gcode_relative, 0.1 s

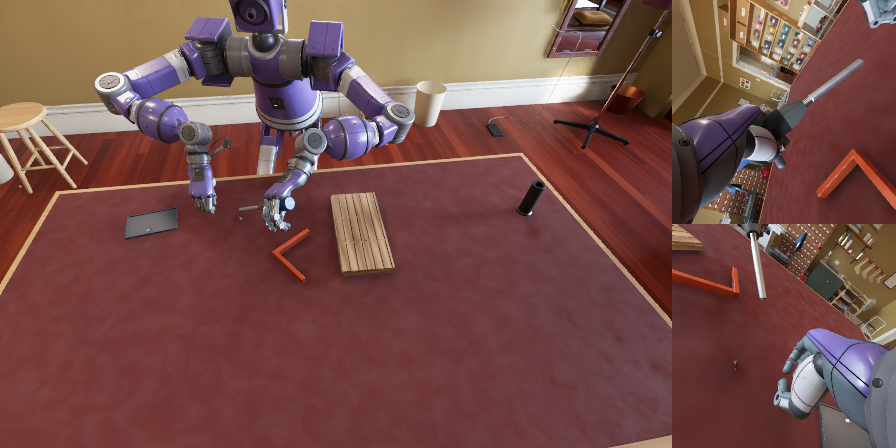R 502 -108 50, 0 0 -100, 98 22 0, 2, tips 17 35 106, 18 60 108, 6 43 74, -10 40 66. L 630 148 143, 54 18 -82, -66 69 -29, 0, tips 19 -68 114, 22 -74 125, 5 -42 121, -13 -61 121. Base. Camera 1212 335 789, -68 -6 -73, -11 99 2

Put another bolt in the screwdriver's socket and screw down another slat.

T1 G91 G1 X-1.0 Y2.0 Z-1.0 A0.0 B0.0 C-2.5 S2.0
